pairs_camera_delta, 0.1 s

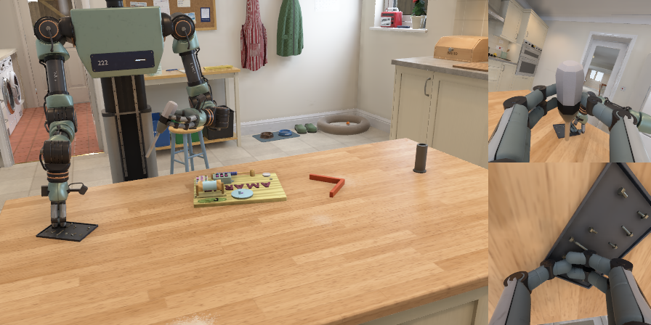R -565 198 1323, -6 98 20, 38 21 -90, 0, tips 0 -6 129, 12 4 129, -12 3 130. L -242 -143 1369, -65 8 -75, -69 -46 56, 27, tips 0 22 144, 12 -23 146, -12 -23 146. Base. Camera 617, -4 -94 -34

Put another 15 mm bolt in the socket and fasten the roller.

R: position x=+0 y=+1 z=+0 thumb thumb_x=+0 thumb_y=+2 thumb_z=-1 index index_x=+0 index_y=-2 index_z=-1 middle middle_x=+0 middle_y=-1 middle_z=+0 | L: position x=+0 y=+0 z=+0 grip=-15 thumb thumb_x=+0 thumb_y=-30 thumb_z=-14 index index_x=+0 index_y=+27 index_z=-11 middle middle_x=+0 middle_y=+26 middle_z=-10 | base forward=+0 left=+0 turn_left=+0.0
